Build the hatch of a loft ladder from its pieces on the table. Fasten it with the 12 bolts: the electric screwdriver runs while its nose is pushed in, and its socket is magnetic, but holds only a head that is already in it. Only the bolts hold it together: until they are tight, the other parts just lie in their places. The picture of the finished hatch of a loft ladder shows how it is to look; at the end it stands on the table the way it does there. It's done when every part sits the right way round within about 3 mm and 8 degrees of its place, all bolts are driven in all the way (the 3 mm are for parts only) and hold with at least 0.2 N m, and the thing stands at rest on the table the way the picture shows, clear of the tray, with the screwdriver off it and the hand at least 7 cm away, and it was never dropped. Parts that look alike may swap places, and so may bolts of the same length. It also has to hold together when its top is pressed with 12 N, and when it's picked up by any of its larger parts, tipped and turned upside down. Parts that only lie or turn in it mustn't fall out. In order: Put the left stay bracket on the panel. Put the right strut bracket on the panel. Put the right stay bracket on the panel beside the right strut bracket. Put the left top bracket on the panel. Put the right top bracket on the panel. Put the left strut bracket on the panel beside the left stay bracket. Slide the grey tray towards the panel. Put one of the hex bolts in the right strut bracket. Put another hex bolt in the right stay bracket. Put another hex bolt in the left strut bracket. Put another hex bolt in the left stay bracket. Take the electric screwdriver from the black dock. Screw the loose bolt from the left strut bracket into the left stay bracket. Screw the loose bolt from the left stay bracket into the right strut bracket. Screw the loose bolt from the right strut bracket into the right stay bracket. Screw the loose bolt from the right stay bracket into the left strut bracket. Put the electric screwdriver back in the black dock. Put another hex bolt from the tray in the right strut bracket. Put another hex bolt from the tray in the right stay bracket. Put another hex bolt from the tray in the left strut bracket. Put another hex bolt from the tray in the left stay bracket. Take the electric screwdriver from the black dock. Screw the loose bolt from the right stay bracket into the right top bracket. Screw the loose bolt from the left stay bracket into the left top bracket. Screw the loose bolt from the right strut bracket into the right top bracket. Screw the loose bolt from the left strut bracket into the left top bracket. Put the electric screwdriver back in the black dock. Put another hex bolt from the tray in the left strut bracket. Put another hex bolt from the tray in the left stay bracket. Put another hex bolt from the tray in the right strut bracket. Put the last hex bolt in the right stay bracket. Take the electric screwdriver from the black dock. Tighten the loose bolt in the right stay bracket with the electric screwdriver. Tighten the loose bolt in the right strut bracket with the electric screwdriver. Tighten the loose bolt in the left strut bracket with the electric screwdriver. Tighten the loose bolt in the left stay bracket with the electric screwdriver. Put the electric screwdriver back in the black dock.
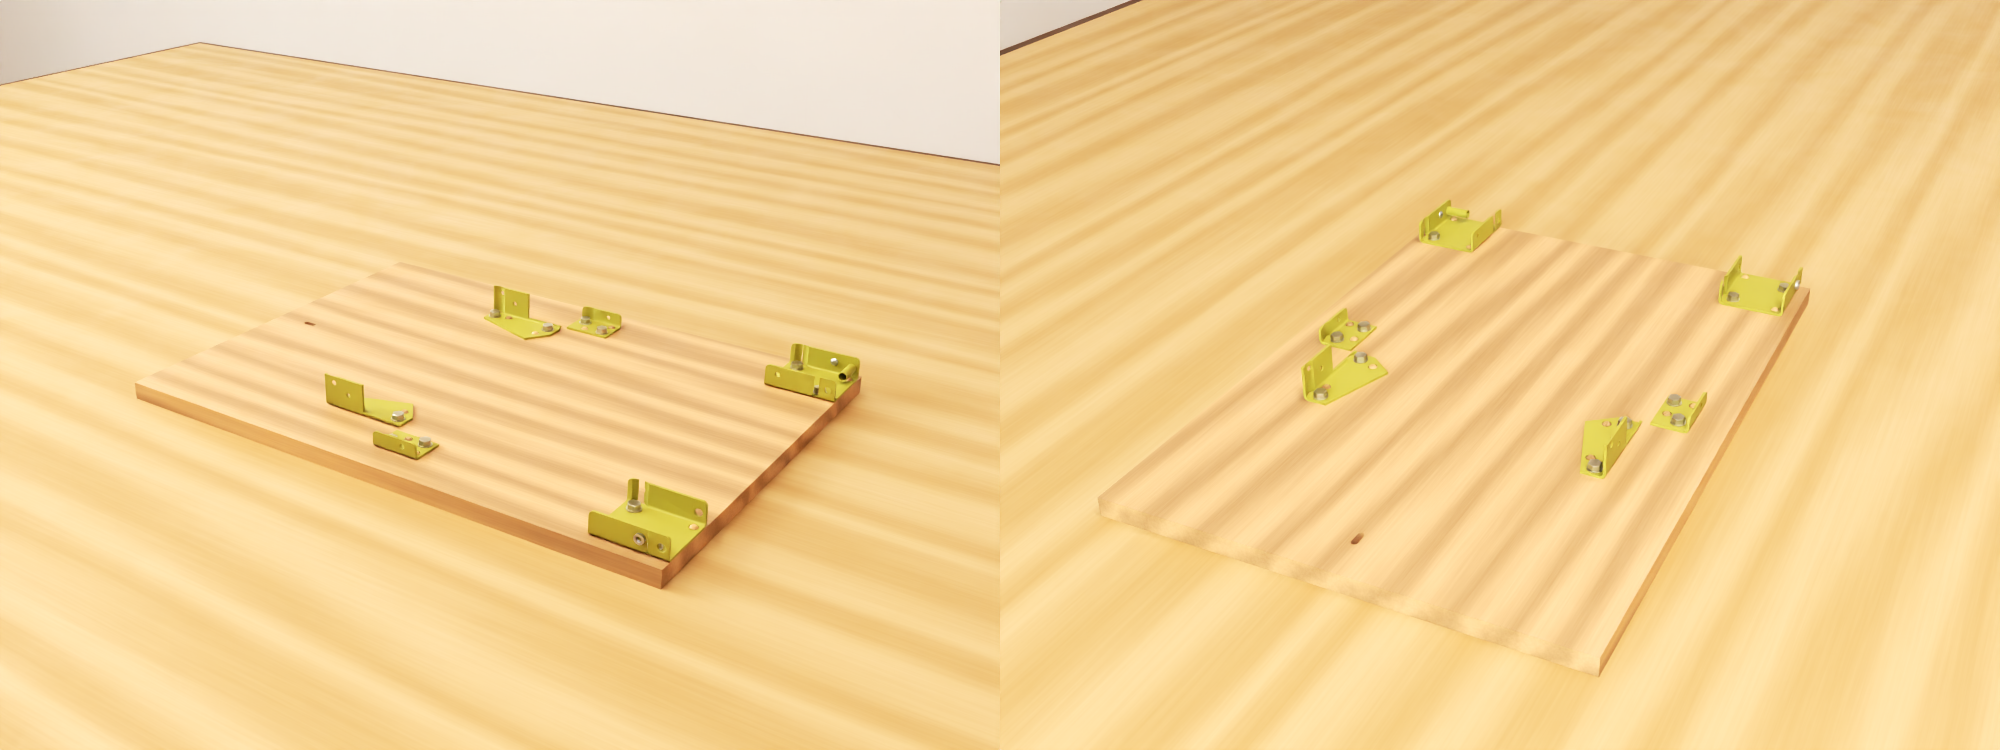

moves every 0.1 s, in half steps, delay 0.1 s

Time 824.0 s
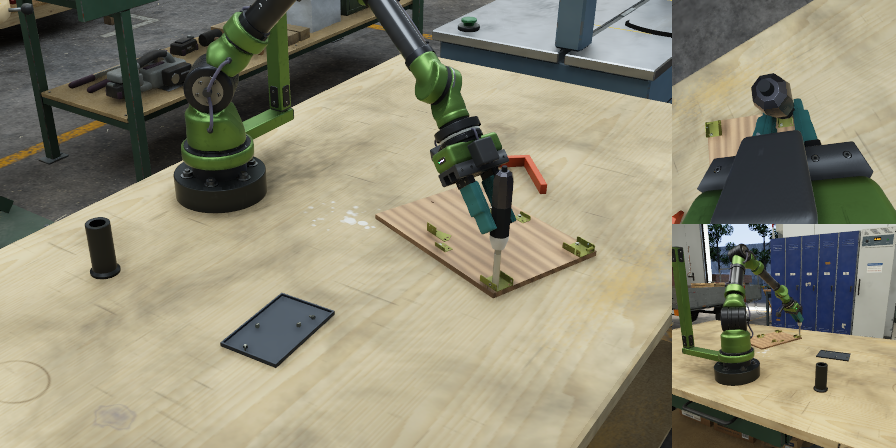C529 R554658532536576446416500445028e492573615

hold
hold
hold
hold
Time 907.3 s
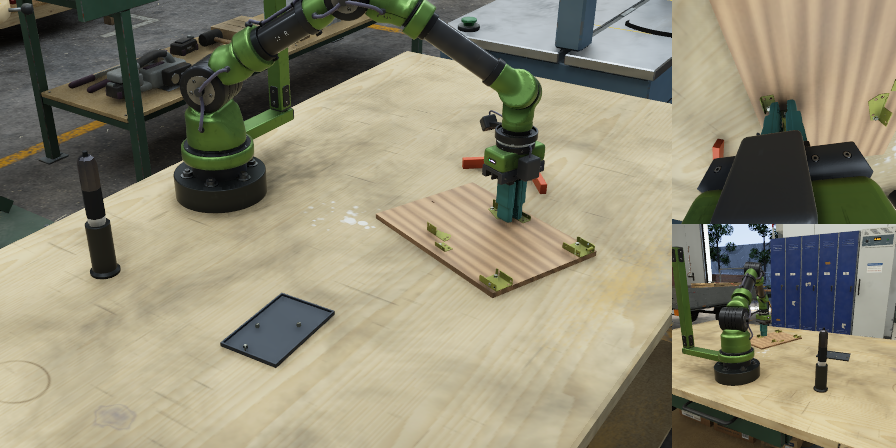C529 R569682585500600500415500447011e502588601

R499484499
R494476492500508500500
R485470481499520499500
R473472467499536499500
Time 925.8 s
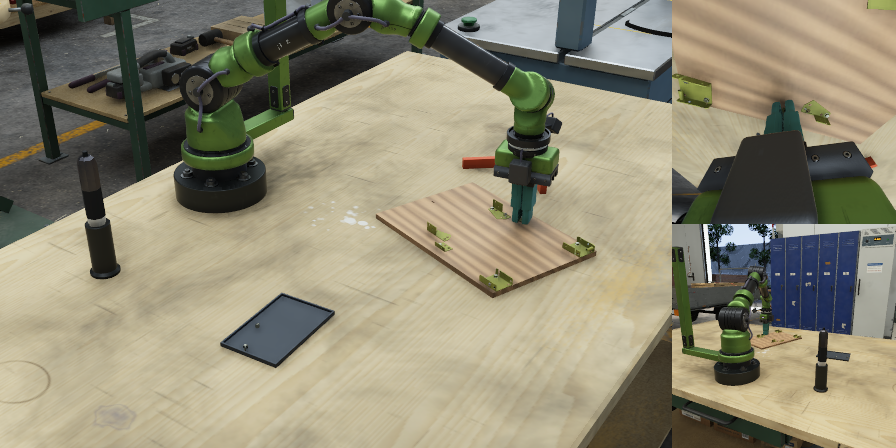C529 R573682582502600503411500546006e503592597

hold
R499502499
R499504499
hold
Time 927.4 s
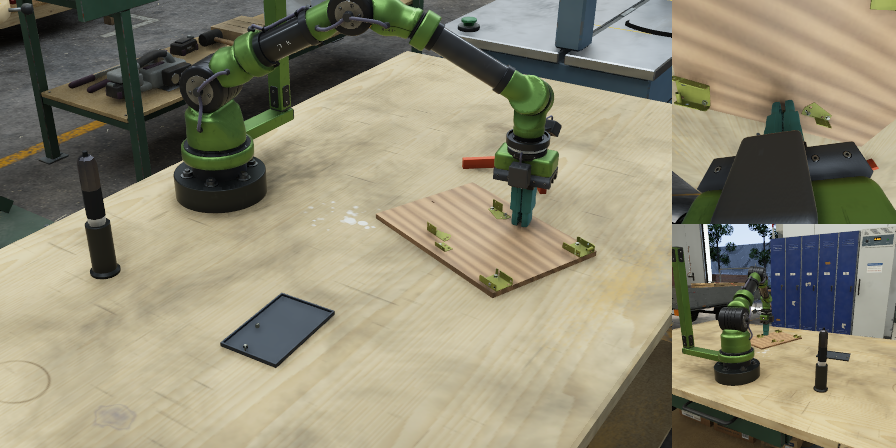C529 R573683581502600503411500546006e504593597

hold
hold
hold
hold
hold
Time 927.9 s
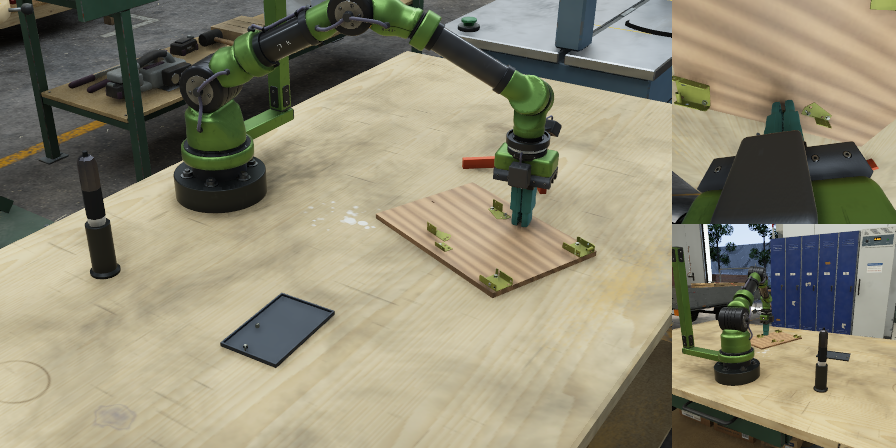C529 R573683581502600503411500546006e504593597

R500500500500500500514
R500500500500500500505
hold
hold
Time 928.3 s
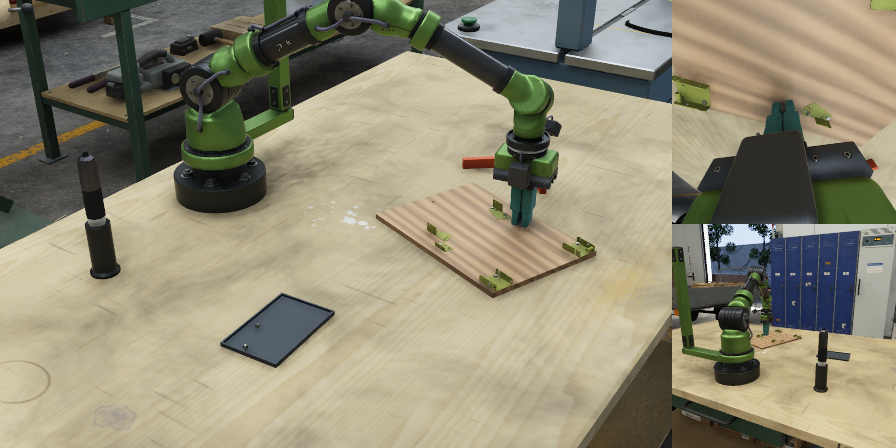C529 R573683581502600503411500546013e504593597

hold
hold
hold
hold
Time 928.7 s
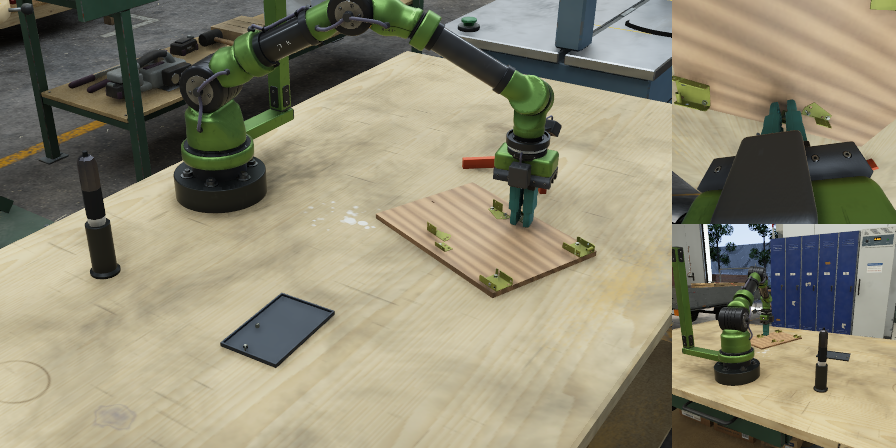C529 R573683581502600503411500546011e504593597

hold
R500498500
R500492500
R500484500
R496478493499506501500
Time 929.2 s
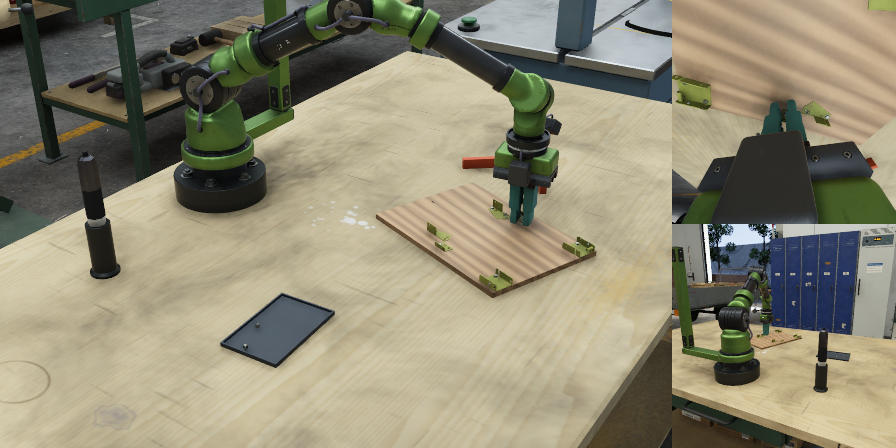C529 R573682581502600503411500546011e503592597

R484470482499514501500
R466468466499526501500
R449472446497542503500
R434480436496552504500
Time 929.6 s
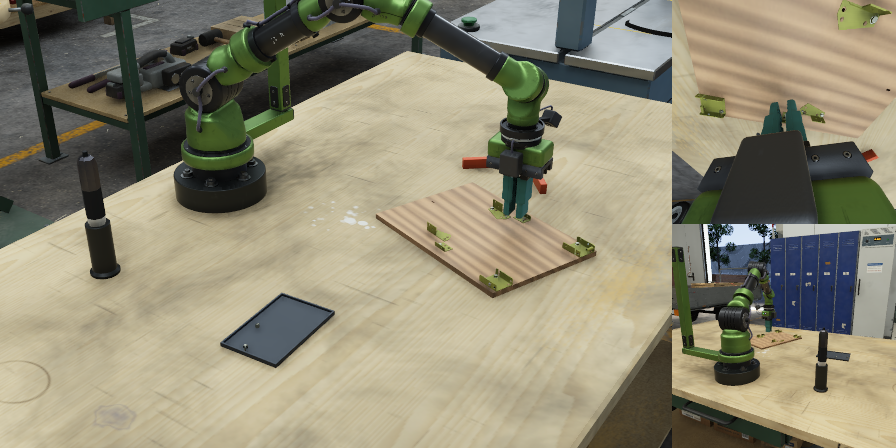C529 R568676576501600502419500559011e500588597

R424488435496556504500
R423494436496558504500
R422498437497558506500
R422498437496558507500
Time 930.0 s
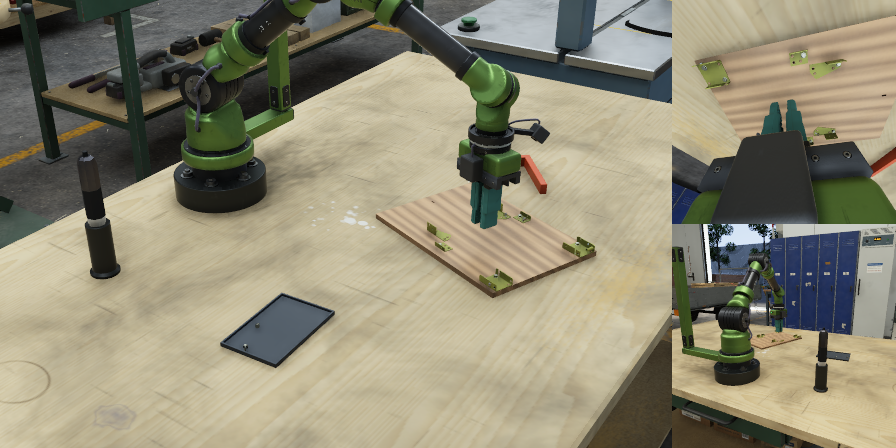C529 R552673562498600499452500588011e493580595

R423500439497558509500e477486484
R423500442499558507500
R420498442500558506500
R422498446500558506500
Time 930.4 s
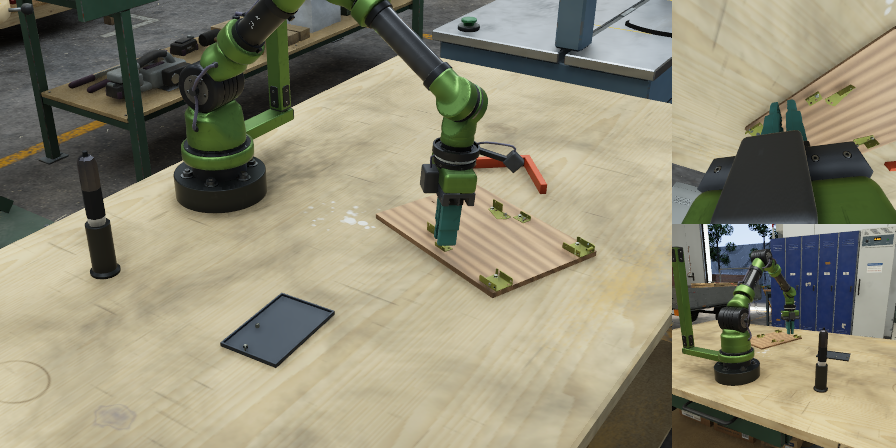C529 R534673548493600500495500600011e487577592

R421498450500560508500
R418498453502560507500
R416498452503558506500
R415500453503558506500
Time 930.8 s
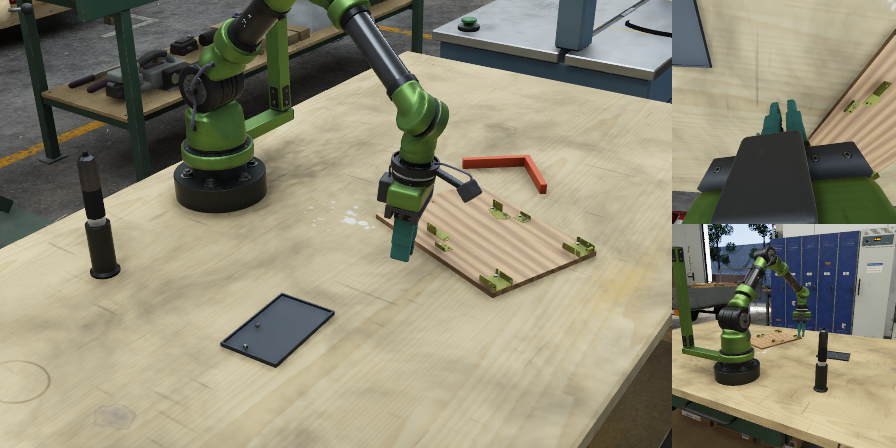C529 R517672537489599505539500592011e483575589

R417502457504560507500
R417502460504562507500
R417502457503560506500
R415502459504560504500
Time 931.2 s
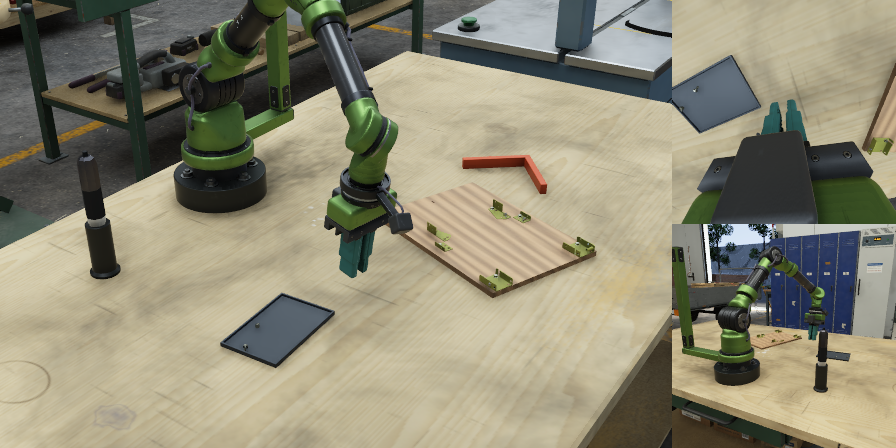C529 R498673528489598513576500565011e480576583

R414500463506560503500e471508464
R414502466506560503500
R418508464506560503500
R424516467506556503500
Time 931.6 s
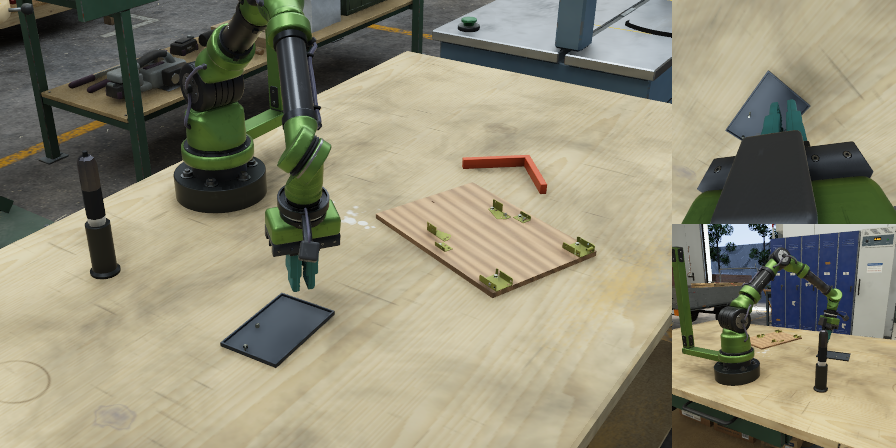C529 R479673520495598522597500524011e474578576

R436524475506546500500
R456522483503532500500
R477512489501516501500
R491504495500506500500
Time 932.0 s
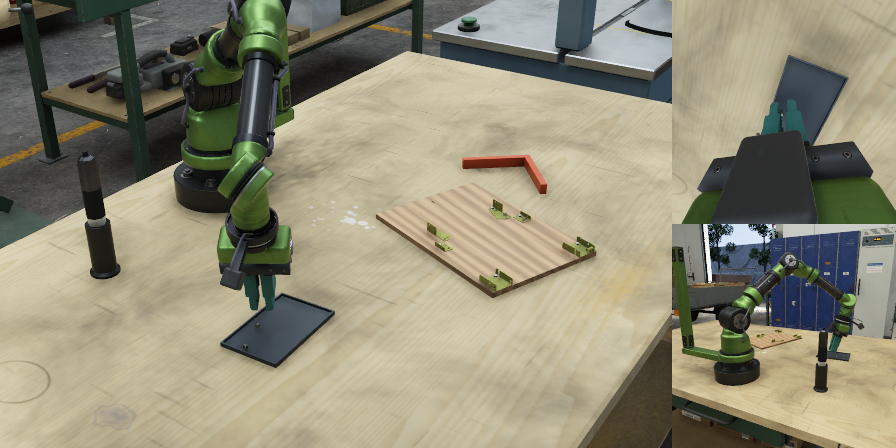C529 R467678515502597526600500493011e470583568

R497502497500502500500
hold
R500500500
hold
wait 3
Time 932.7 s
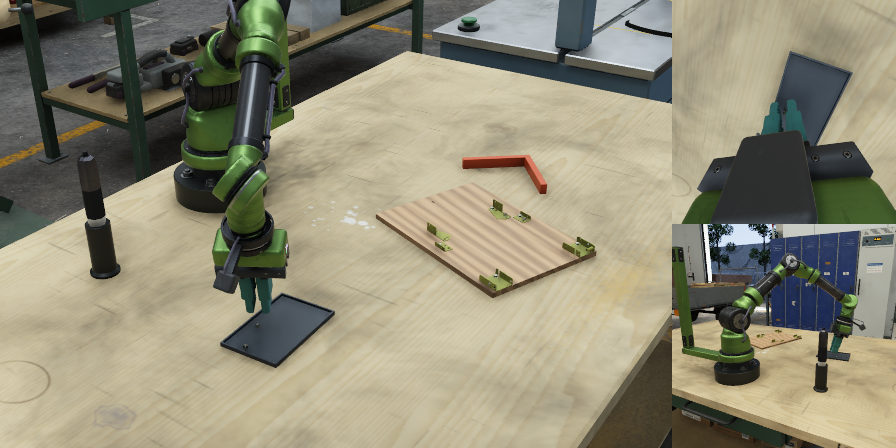C529 R467678514502597526600500491011e469584567

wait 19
R500500500501500499500
R499500501507500498500
R499502501516500498500
R499506499527500498500
R500508497537500499500
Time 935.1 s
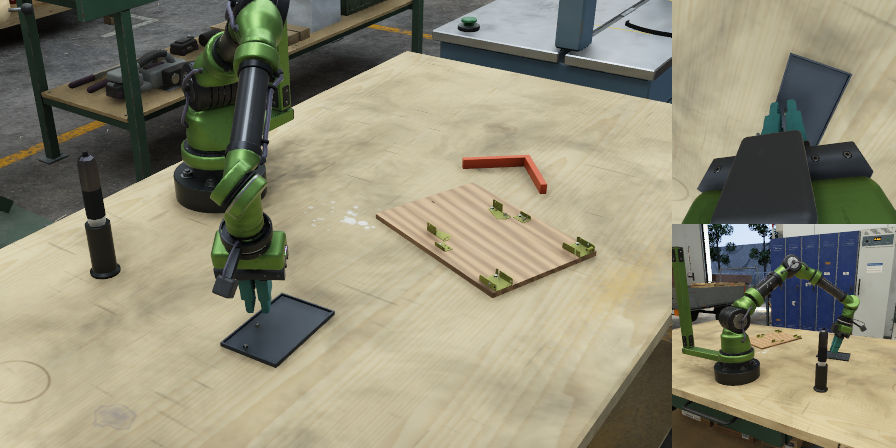C529 R466678514503595531600499491011e468586565

R500508497542500499500
R497508497542500496500
R499510499539500496500
R501510499534502496500
